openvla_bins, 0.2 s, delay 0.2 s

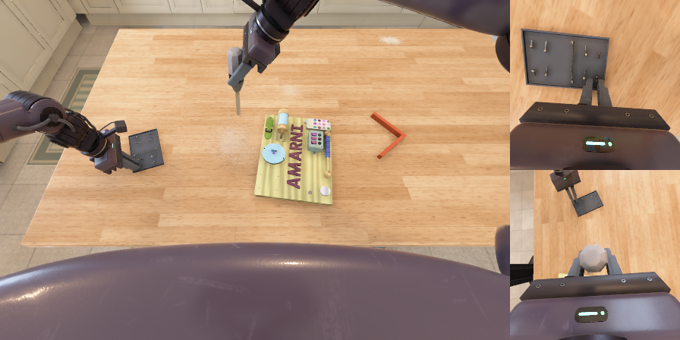R -49 -222 533, -58 38 72, 0 -88 47, 34. L -377 -16 712, 26 36 90, 34 83 -44, 9. Base. Head 0 62. Camera 642, 0 -47 -89

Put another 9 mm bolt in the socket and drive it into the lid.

128 128 128 128 128 128 0 129 128 129 122 111 137 22 128 128 128 128 128
